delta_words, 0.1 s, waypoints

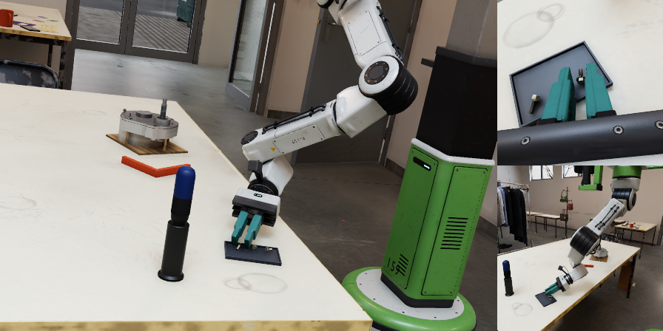R 76 532 1334, -24 47 -85, -96 0 27, 17. Base. Camera 553, 5 27 96, 99 -17 0

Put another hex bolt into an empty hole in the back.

R down 1 tipaway 0 close 3 B500500500
